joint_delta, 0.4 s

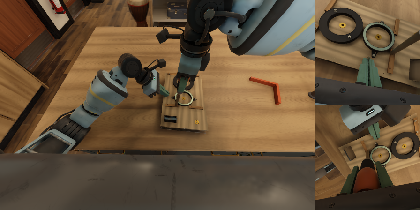R joints 127 28 -83 108 -82 96 6, 458 -80 180, 0 2 -100, 97 -26 0, 37. L joints 75 12 -43 95 66 -85 145, 515 -35 49, 0 -65 -76, -100 -1 0, 2. Torso joints 338. Base. Camera 203 1 463, 51 1 -86, 1 -100 0

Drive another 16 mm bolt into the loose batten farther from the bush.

R509499508497510508500464 L500499498497498500498498 B500500500
